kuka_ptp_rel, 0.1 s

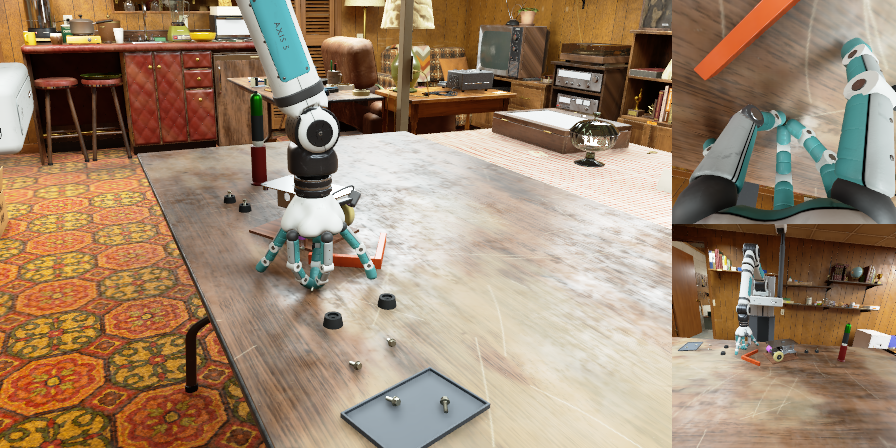R joints 4 55 104 0 20 117, 552 -37 15, 0 0 -100, -51 -86 0, 4, tips 0 -10 145, 93 -30 143, 6 8 145, -6 8 146, -97 -32 142. Torso joints 755. Base. Camera 230 -858 437, 38 86 -35, 92 -40 0

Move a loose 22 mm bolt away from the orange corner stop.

GRIP(1.8)
SET_middle({middle_x 2.0, middle_y 0.3, middle_z 1.7})
SET_ring({ring_x -1.0, ring_y 0.3, ring_z 0.8})
SET_little({little_x 1.9, little_y 0.7, little_z 2.3})
